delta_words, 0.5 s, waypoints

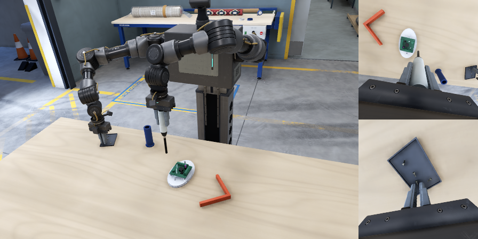R -479 844 1203, 0 100 1, 94 0 -34, 9. L -114 598 964, 0 100 0, -90 0 43, 30. Base. Camera 865, -4 52 85, 100 7 0

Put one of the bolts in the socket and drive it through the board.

R down 7 tipaway 0 open 1 L up 1 ccw 1 close 10 B500500500
